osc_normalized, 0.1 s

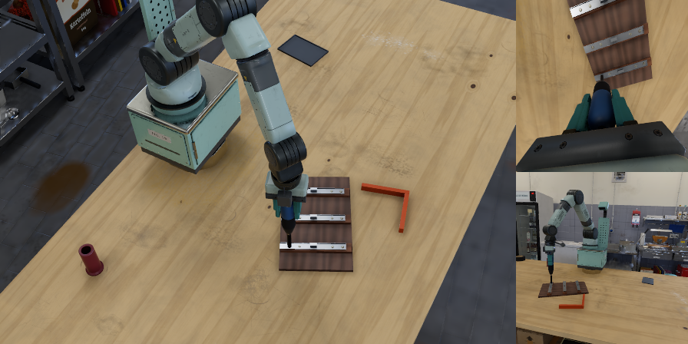R 429 -189 175, 0 0 -100, 94 35 0, 36. Camera 917 -1001 1465, -37 53 -77, 86 51 -6

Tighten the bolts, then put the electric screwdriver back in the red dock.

[0.000, 0.000, 0.000, 0.000, 0.000, 0.000, 0.45]
